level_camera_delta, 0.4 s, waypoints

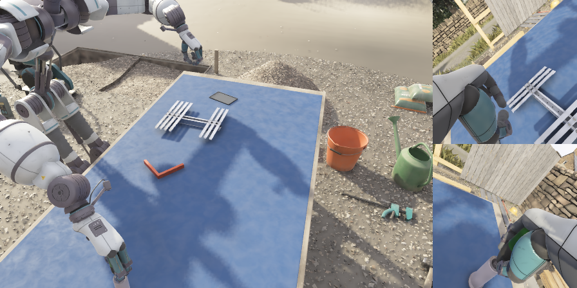R -259 815 528, 10 98 -16, 69 -19 -70, 21, tips 21 37 153, 34 78 154, 9 78 154. L -114 685 1634, 0 100 0, -84 0 54, 0, tips 24 -45 133, 27 -72 135, 9 -54 92. Base. Camera 968, 1 59 81, 100 -2 0

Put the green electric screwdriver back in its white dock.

R500515500500500500485t503524492i498487496m500490496 L500500500t500500500i500500500m500500500 B500500500
